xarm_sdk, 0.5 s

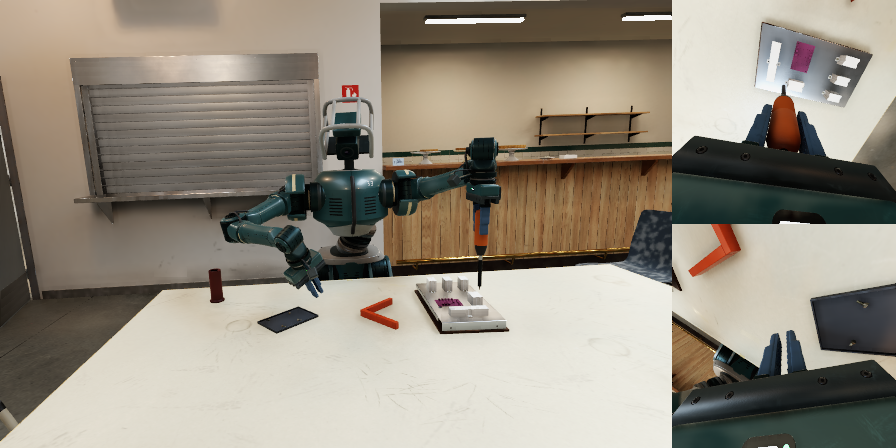R 456 -149 66, -39 33 -86, 47 -73 -49, 9. L 565 297 255, -1 -1 -100, -100 5 0, 34. Base. Camera 1565 -147 467, -98 6 -18, 6 100 -4
right.set_servo_cartesian([456.5, -148.7, 66.3, -150.3, 7.5, 36.8])
right.set_gripper_position(70)
left.set_servo_cartesian([564.7, 297.2, 255.2, 179.7, -0.3, -92.9])
left.set_gripper_position(264)
base.move(0.0, 0.0, 0.0)

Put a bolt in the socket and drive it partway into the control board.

right.set_servo_cartesian([458.2, -232.8, 43.4, -178.8, 26.7, 13.3])
right.set_gripper_position(74)
left.set_servo_cartesian([559.6, 297.8, 207.5, 179.7, -0.2, -92.9])
left.set_gripper_position(3)
base.move(0.0, -0.2, 0.0)
